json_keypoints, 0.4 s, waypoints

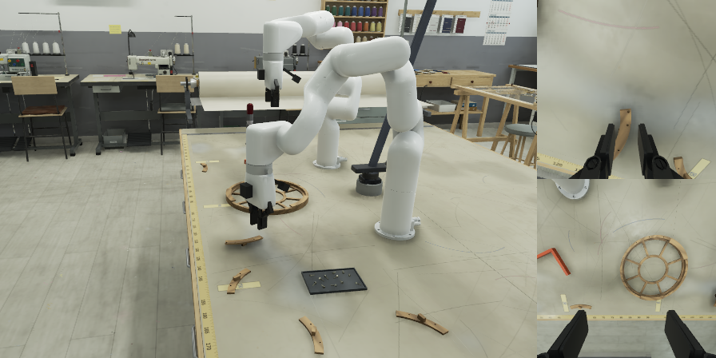R 368 -133 339, 0 0 -100, 0 100 0, 89. L 503 323 78, 0 1 -100, -42 91 1, 29. Camera 728 1462 645, -20 -91 -35, -98 21 2
{"right": {"points": [368.2, -132.6, 458.7, 368.4, -187.1, 338.6, 368.5, -78.1, 338.7]}, "left": {"points": [503.5, 322.1, 198.1, 493.1, 345.5, 78.3, 513.6, 300.8, 77.9]}}

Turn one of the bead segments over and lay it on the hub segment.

{"right": {"points": [368.2, -132.7, 458.7, 368.4, -187.1, 338.6, 368.4, -78.1, 338.7]}, "left": {"points": [505.8, 322.3, 151.8, 495.5, 345.6, 32.0, 516.0, 300.9, 31.6]}}
